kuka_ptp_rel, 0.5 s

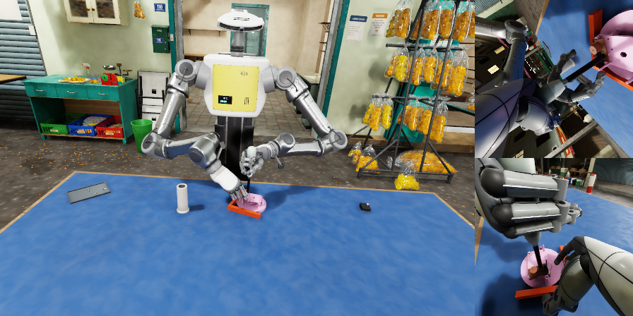R joints 32 22 -43 110 55 -75 30, 511 41 56, -43 27 -86, 70 70 -14, 43, tips 12 10 131, 16 91 132, 7 47 80, -11 44 71. L joints 16 46 -52 127 -9 -21 -41, 557 73 178, 97 -21 -12, 22 97 10, 0, tips 18 -47 133, 18 -60 134, 7 -40 79, -11 -37 74. Torso joints 714. Base. Camera 1391 39 628, -90 -1 -43, -3 100 5

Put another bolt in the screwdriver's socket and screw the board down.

R: PTP_REL {A1 0.03, A2 -0.01, A3 0.01, A4 -0.06, A5 0.04, A6 0.00, A7 -0.02}
R: GRIP(42.5)
L: PTP_REL {A1 -0.17, A2 -0.16, A3 0.00, A4 -0.33, A5 -0.16, A6 0.29, A7 -0.05}
